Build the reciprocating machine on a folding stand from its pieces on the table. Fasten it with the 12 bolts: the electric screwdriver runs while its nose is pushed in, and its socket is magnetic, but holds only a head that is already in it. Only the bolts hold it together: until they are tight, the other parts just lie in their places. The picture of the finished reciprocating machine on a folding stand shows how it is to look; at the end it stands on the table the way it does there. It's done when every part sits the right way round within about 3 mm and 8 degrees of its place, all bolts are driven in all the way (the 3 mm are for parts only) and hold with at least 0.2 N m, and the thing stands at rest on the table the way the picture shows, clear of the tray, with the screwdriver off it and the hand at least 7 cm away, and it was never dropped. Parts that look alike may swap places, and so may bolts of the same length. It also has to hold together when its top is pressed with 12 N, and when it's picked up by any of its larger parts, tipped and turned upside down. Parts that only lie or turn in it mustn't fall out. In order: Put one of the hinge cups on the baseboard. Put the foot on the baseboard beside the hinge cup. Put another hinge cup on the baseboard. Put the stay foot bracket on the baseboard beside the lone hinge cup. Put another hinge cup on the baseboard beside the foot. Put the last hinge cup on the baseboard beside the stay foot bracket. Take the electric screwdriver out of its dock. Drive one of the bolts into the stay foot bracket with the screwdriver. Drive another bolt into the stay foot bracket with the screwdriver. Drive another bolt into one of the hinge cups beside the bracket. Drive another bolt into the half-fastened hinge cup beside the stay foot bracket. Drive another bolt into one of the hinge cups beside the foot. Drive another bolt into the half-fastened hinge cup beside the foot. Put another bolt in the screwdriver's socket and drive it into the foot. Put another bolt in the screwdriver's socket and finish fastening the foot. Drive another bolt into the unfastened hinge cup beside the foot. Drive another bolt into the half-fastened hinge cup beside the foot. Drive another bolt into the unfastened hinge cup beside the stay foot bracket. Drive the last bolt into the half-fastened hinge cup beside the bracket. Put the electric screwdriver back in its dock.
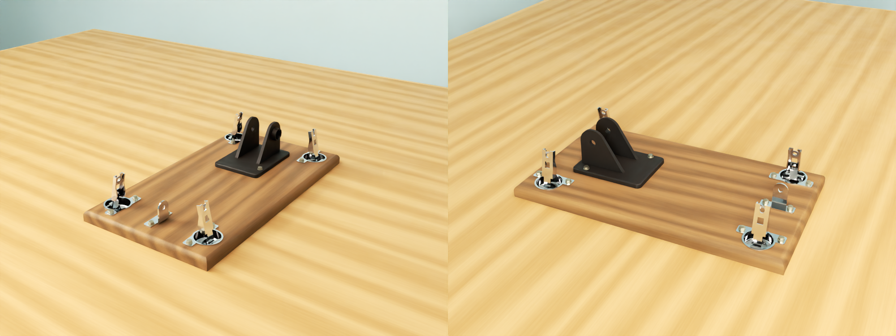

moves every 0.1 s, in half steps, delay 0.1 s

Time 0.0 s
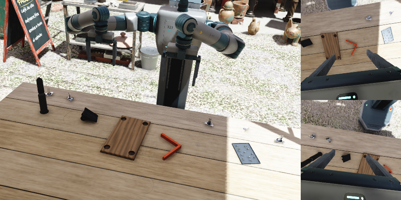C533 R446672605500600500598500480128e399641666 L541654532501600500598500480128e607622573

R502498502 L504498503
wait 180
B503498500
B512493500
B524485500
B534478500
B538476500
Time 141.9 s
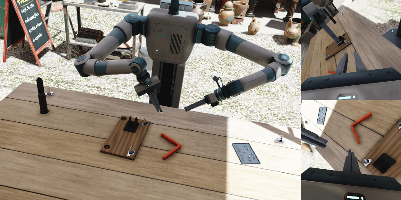C533 R525711555545589491414541471000e424674602 L564710560422561511546545576025e687652598

R468506467479454514500 L551504498456530494500
R465504469479454512500 L553504498456530494500
R465502469481454513500 L555504499456530494500
R465502469481454513500 L557504499457530492500
R465502469483454513500 L556502497457532492500
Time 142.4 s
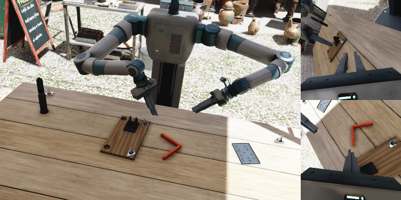C533 R519713549539592493425528440000e424670601 L575711559426567507561562549025e692650605

R466500467483454513500 L554502496459532492500
R466500467483454513500 L554504496459532492500
R466502467483452513500 L554504496461532490500
R465502469483452513500 L552504496461534490500
R465500469483452513500 L552504496461534490500
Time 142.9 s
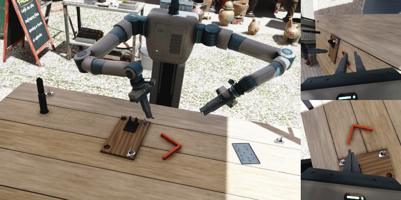C533 R512713542533594494446514417000e425666599 L586712558431572503572568516025e696649611

R465500469485452513500 L552506496461536490500
R467500469485452513500 L552506496462536488500
R467500469488452512500 L554506496462536488500
R467500469488452512500 L554506496462536488500
R467502469488452512500 L554504494463536489500
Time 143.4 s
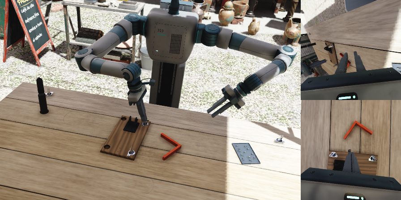C533 R506714535527596495475502403000e427663597 L596714556436577499576562481025e699647617

R468502467488450512500 L552504496464536487500
R466502467489450512500 L552504496464536487500
R463502468489450512500 L553502498464538487500
R463502468491450513500 L553500498466538487500
R465502469491450513500 L555500499466538485500
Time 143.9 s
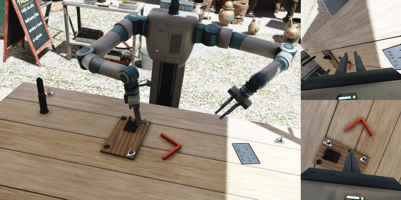C533 R499715528521598496509494401000e429659594 L607715555442581495571548448025e701645623

R465500469492450511500 L556502497468538486500
R467500469492450511500 L558502497468540486500
R465502471492450511500 L558502497468540486500
R467506471494450511500 L557502499469540484500
R469510472494450511500 L555502499469540484500
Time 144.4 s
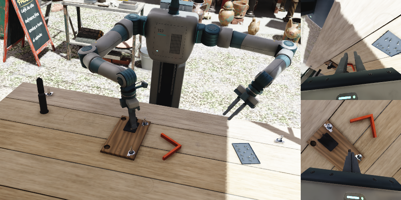C533 R493715522515599497543491410000e432656592 L618715554448585491557527423025e703644628

R471516472494450511500 L555502499469540484500
R471520472494450511500 L553504498471540482500
R471522472496450511500 L556504497471540482500
R472522474496450511500 L554504496473542482500
R472522474498450512500 L553504498473542482500
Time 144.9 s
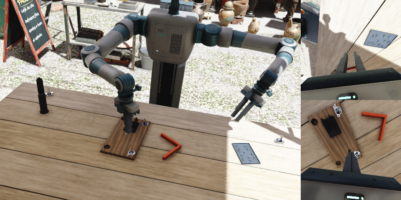C533 R488719516509600498571493430000e437655589 L629716553455588487535504406025e705642633

R470520474498450510500 L553504498473542481500
R471520472498450510500 L556504497473542481500
R470522474498450510500 L554504496475542481500
R472524476500454510500 L556502497475542481500
R478530479500462508500 L554502496476542479500
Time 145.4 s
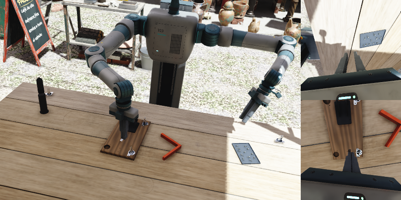C533 R482724510502600499591498458000e442655587 L640718552461591483506485401025e706640638

R483538484499472506500 L554500496476544479500
R489548492 L554500496478544479500
R494550497 L556500497478544479500
R498542502500496500500 L555502499480544478500
R498530502 L553502498480544478500
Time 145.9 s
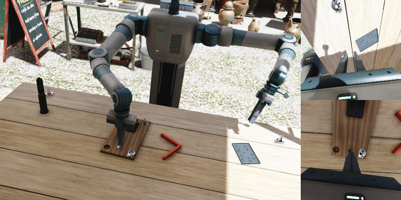C533 R480732508499600500596500472001e446659586 L651718551468593479474471408025e707639642

R498516502 L554502496480544478500e502504513
R497508504 L554502496480544478500
L554502496482544478500
L554500496482544476500
L554500496484544477500
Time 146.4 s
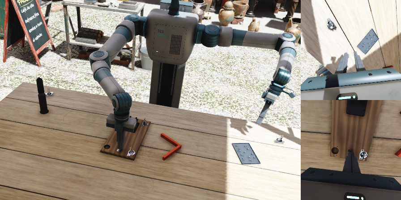C533 R480735508499600500596500473000e446661586 L662719550475594476444466425025e707638645

L556502497485544475500
L556502497485544475500
L556502497485544475500
L554502496487544475500
L554506496487544475500
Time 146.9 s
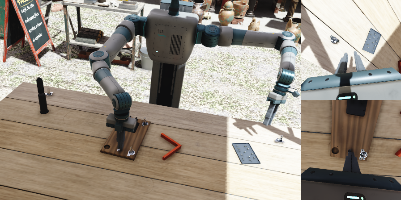C533 R480735508499600500596500473000e446661586 L673720549483595472419471449025e708637648

L553508498489544473500
L553510498489544473500e501506506
Re511496498 L551510498489546473500
L551510498491546474500e501506506
Re511494498 L553510498491544474500
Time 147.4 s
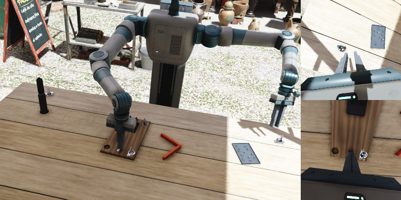C533 R480735508499600500596500473000e446660586 L683722548490595469404483479025e708636650

L551516498493542474500e502510502
L544520494492536476500
L534528492494530480500
L520528492496520487500
L512522492
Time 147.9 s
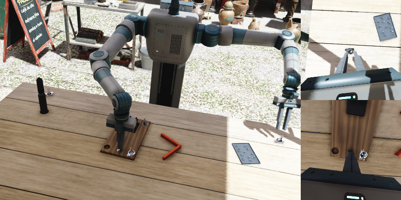C533 R480735508499600500596500473000e446660586 L692727547497594466400498505025e708637649

L505514497
hold
hold
hold
hold
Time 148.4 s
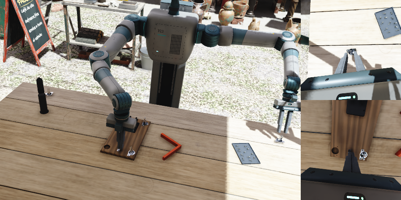C533 R480735508499600500596500473000e446660586 L693729546498594466400500508025e708638648

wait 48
L498500500
R498502502 L496506497
R498506502 L495516495
R498510502 L494526491500498500500
R500508502 L492534488
R500508502 L494536487
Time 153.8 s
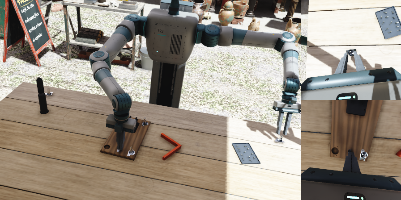C533 R479737508499600500596500473000e446661586 L692733544498594466400500507025e707639646

L498534489
L500526492
L497518493
L499510496
hold
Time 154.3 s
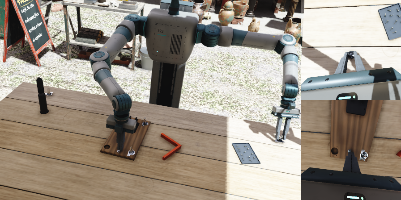C533 R480737508499600500596501473001e447661586 L692739542498594466400500507025e707640642

hold
hold
L498496502500500500475
hold
hold
hold
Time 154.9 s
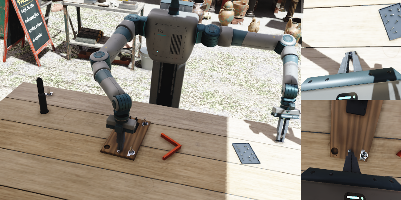C533 R480737508499600500596501473000e447661586 L692739542498594466400500507013e707641642

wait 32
R497502504
hold
R495502505500502500500
hold
hold
hold
hold
hold
hold
hold
hold
hold
hold
hold
hold
hold
hold
hold
hold
hold
hold
hold
hold
hold
hold
hold
hold
hold
hold
hold
hold
R497502504500500498523
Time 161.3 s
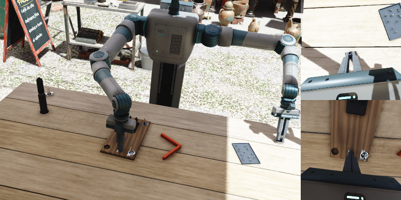C533 R479737508499600500596501472000e446661586 L692739542498594466400500507013e707641642

hold
hold
hold
hold
hold
hold
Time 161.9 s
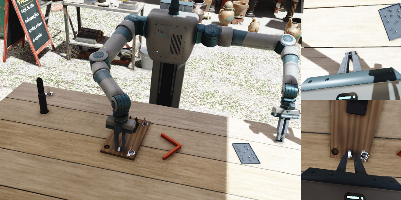C533 R479738508500600500596500472023e446662587 L692739542498594466400500507013e707641642

R498498502
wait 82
R500494502 L498486502
R500488502 L498472502
R500472502 L495448503498498500500
R499454506500502500500 L489428506500496500500
R491434513500506500500 L469412510500492500500
R481422525500512500500 L447404512502488500500
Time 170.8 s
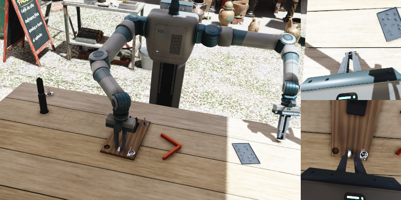C533 R479733508500600500596500472023e444659587 L691731542498594466400500505013e707639645

R463424546500524500500 L424402514504482501500
R448438569500534500500 L406406514504478501500
R436460589500542500500 L389422517506476501500
R429476604500548500500 L378442519506476501500
R427490612502550498500 L366466521504474501500
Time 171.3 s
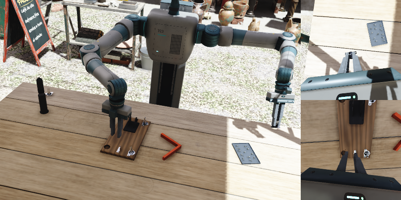C533 R471721519499600499589500454023e427654595 L675714544502595468400500493013e707638643

R428496618502552498500 L357482521504474501500
R425496622502552498500 L353494520504474501500
R423496625502552498504 L351498520504474501500
R421498625502552498500 L349500521504474501500e459534378
R423498624502552498500e411506603 L349498521502474500500
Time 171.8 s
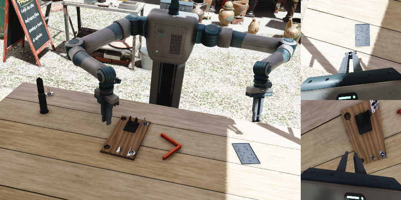C533 R457720541499600499568500427023e405655613 L647711548507595471403500475013e702644625

R425498624502554500500 L353496524502474500500e437532363
R426500626502554500504 L355498525502474500500
R429498625502552500504 L357494523502474500500
R429498625500552498500 L355496523502474500500
R429498625500552498500 L353496524502474500500
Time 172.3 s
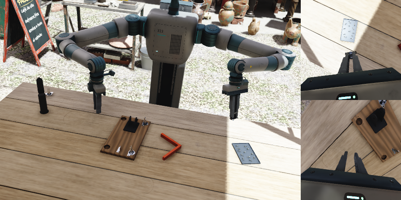C533 R442720565499600499538500408027e390655635 L619711552511596474409499458013e688651598

R429500625502552498500 L349496523502474500500e363522355
R429498623502552498500 L349496523502474500500e354496361
R428498618502552500503 L351496522500474498500e348464370
R428500618502552500500e464478632 L353496520500474498500e340436381
R428500618502552500494 L355498521500472498500e333424394
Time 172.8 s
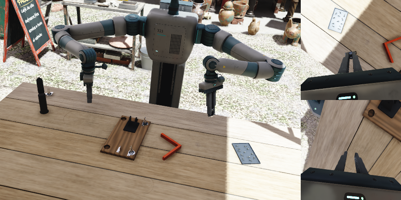C533 R428720588499600500503500400030e380651661 L589711556516596477418500443013e660649571

R430500621500552500500 L357500523500472500500e332422410
R426498618500552500500e484470644 L361498524500472500500e331434426
R420496609500552500500 L361498524500474500500
R408498594502552498500 L359502523500474500500e328476454
R393496567502552500500e504472603 L355502523498474500500e323468466
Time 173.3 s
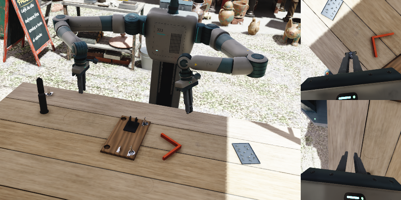C533 R413721611500600500468500405024e377645690 L561711560521596481430501429013e627638557

R381498546500552500500 L351502520498474500500
R372498530500552500500 L351502522498474500500e327482489
R366496521500552500500 L351500522498474500500
R364496516500552500500 L355500521498474500500
R364500516500552502500 L357500521498474498500
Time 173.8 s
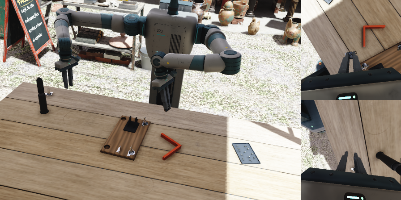C533 R389721618501600500437501422024e378641703 L532712564526595484444502417013e593635554

R371508524500550502500 L359500523498474498500e342488528
R382518532500548502500 L359500525496476497500e340478538
R405534538500542502500e503500515 L359504523494476499500
R432544538500534502500 L359510521494476499500e349504554
R460544529500522502500 L364524520496476499500
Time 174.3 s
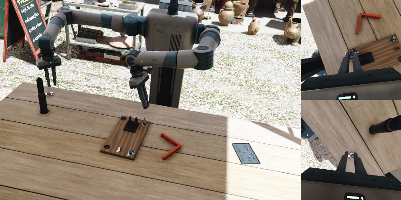C533 R365724624501600500416501446024e379640706 L503712568531594488459502409013e562634561

R479534516 L372532518496476499500
R492520509 L395544514496482499500
R499510504500502502500 L425552510496486501500
L456560506
L479564504
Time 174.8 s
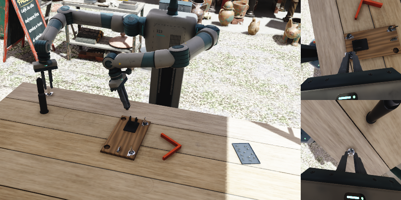C533 R361730626500600500412501453024e379640707 L481720571534594491472501404013e542641571

L496566501
L502560500
L504548501500500500500
L504534503
hold
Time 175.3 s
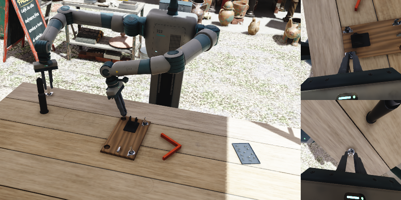C533 R361730626500600500412500453024e379640707 L480732571533594491473500404013e540649573

L504508501
hold
hold
hold
hold
hold
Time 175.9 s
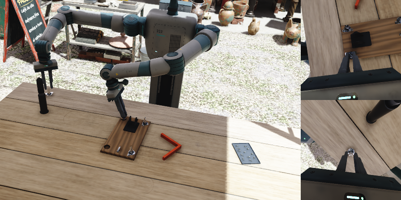C533 R361730626500600500412500453024e379640707 L480734571534594491473500404013e540650573

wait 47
R502504500 L504500503
R502512502 L504502503
R502522502 L504506503
R500532502 L504506501
R500536500 L504506503
R502536500 L502508502
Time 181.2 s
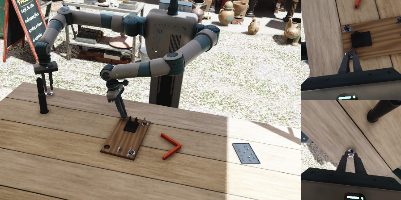C533 R361735626500600500412500453024e378641706 L480735571534594491473500404013e540651573

R502528500 L502510502
R502520502 L502510502
R502512502 L504512503
L504516501
hold
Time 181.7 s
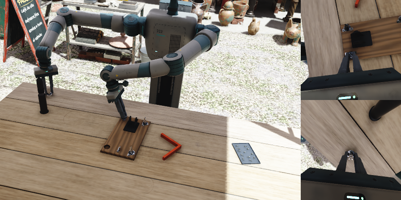C533 R361740626500600500412500453024e378642704 L480736571534594490473500404013e540651573

hold
R502498498500500500476
hold
R502498500
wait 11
L504510501500500500514
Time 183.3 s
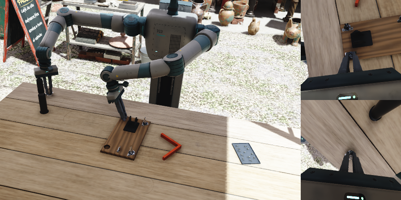C533 R361740626500600500412500453013e378642704 L480737571533594490473500404013e540652573

L504514501500500500507
L502512500
L502516502
L502520502
L502524502
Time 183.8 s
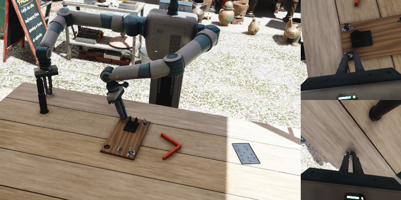C533 R361740626500600500412500453013e378642704 L480738571534594490473500404020e540652573

L502526502
L504526503
L504528501
L504530501
hold
